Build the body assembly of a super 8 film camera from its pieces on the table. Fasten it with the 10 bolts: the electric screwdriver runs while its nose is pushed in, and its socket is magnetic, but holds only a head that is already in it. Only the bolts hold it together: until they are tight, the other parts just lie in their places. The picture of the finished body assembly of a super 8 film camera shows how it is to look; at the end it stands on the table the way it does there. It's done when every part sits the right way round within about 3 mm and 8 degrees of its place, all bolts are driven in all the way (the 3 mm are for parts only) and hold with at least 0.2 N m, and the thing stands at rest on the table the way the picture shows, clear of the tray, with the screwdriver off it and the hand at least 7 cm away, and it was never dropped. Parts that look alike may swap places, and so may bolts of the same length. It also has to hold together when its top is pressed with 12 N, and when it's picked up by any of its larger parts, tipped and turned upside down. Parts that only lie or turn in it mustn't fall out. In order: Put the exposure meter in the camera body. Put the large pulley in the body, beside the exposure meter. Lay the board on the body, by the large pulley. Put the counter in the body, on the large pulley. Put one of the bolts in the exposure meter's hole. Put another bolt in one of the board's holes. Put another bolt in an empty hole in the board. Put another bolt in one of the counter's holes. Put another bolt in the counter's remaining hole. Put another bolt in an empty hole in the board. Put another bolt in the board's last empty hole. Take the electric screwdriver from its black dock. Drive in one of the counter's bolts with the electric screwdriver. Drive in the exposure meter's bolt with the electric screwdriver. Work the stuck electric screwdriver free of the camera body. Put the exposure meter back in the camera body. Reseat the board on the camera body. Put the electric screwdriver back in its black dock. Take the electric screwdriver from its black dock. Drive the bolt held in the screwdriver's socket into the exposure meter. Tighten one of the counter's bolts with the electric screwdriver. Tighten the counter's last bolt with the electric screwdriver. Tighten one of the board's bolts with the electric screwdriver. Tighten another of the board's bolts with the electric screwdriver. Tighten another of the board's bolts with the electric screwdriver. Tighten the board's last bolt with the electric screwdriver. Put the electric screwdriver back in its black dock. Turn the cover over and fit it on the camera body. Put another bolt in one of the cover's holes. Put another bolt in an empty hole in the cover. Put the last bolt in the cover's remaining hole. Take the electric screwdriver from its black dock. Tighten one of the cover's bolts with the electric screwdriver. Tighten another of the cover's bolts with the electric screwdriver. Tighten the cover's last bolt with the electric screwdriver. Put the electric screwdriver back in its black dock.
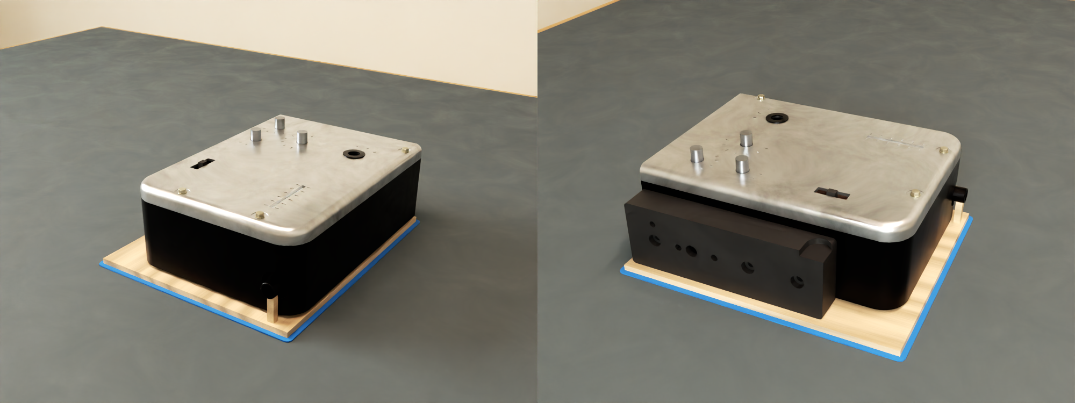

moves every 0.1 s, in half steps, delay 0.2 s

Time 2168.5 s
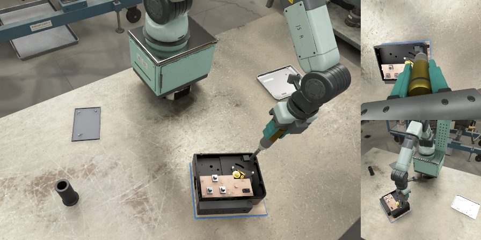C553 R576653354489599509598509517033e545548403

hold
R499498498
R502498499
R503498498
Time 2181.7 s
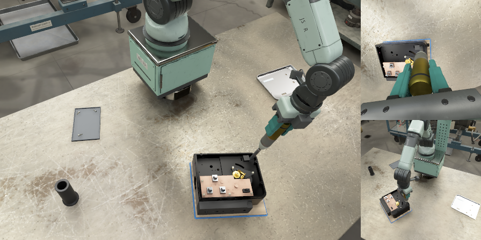C553 R577651355487599506598512517033e545547406

R498498501496500500500
R498498508493500500500
R496498509492500498500
R496498509492500498500
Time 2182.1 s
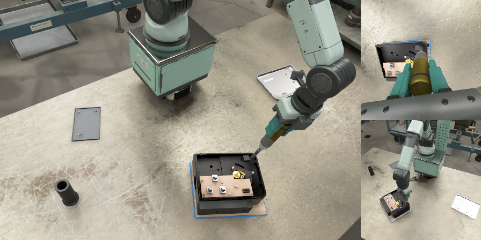C553 R577651355487599506598512517033e545547405

R497498507493500500500
hold
R501498497501500502500
R504498491504500502500
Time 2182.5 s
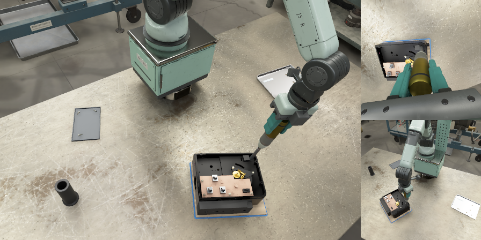C553 R577651356488599502598511516033e544545408

hold
hold
hold
hold
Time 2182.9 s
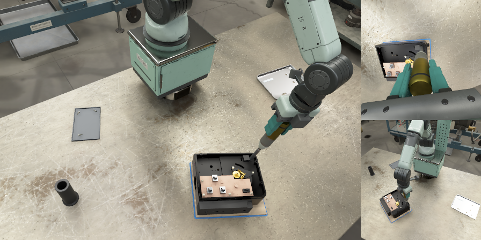C553 R577651355487599505598512516033e544546406

R502500499
R500498500
hold
hold
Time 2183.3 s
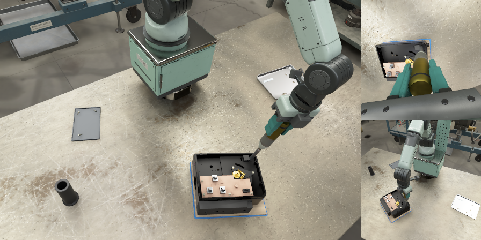C553 R577651355487599505598512516033e544546406

hold
hold
R502502499
R502498499
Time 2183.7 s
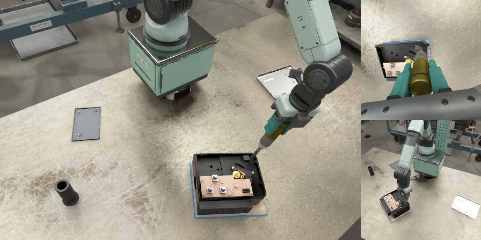C553 R577651355488599505598511516033e544546406

R502500499
R504500500498500504500
R506500499499498506500
R507500496501498506500
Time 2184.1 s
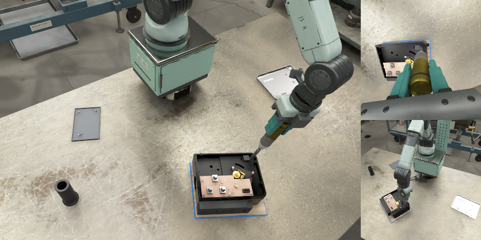C553 R577651355487599505598512516033e544546406

R507500493501500506500
R507500496
R503498501498500504500
R497498507493500500500
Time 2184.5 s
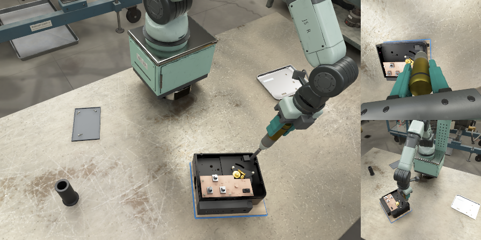C553 R578651355485599507598514517033e546548405

R496498509490500499500
R495498508490500499500
R497498507
R499498506494498501500
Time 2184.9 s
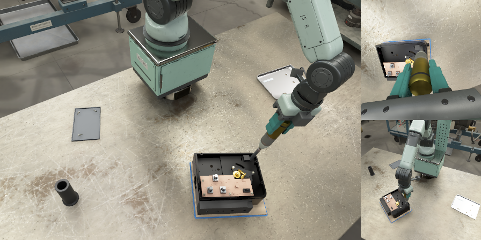C553 R578650356486599503598513516033e545546407

R502498499497498502500
R505498492503500505500
R505500490503500505500
R506500491504500507500
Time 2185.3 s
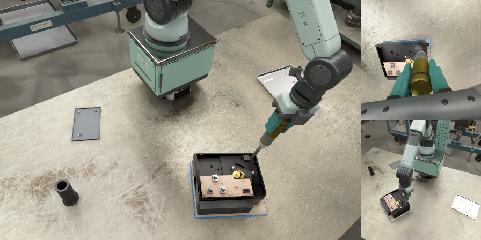C553 R577650356487599503598513516033e545545408

R505500492503500505500
R506500494
R500500500498500504500
R499498506494500501500
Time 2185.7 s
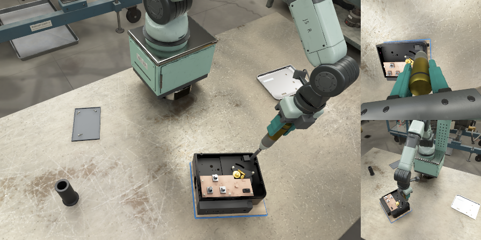C553 R578650355485599506598514516033e546548405

R494496509492498498500
R496498509490498499500
R497500507
R500498504494500501500
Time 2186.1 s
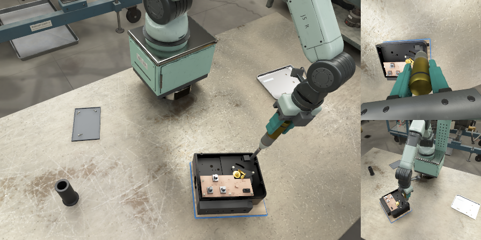C553 R577650356487599502598513516033e545545408

R503496501498500504500
R505498492503500505500
R507500489506500506500
R505502490506500506500
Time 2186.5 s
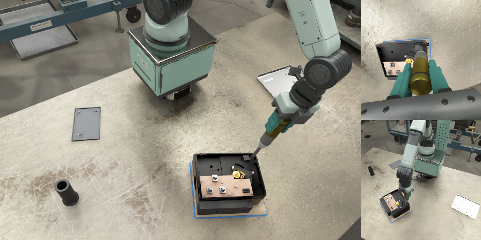C553 R577650356487599502598513516033e544545408

R505502492
R502500496
R500498500
R497498507494500501500
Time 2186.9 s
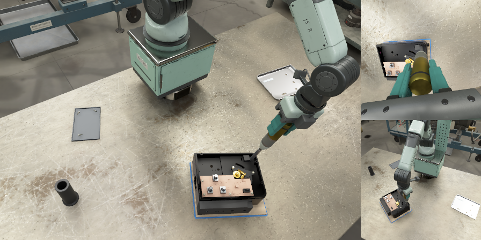C553 R578650355485599506598514516033e546548405

R496498509491500501500
R494496509492500498500
R497496507493500500500
R498498504494498501500
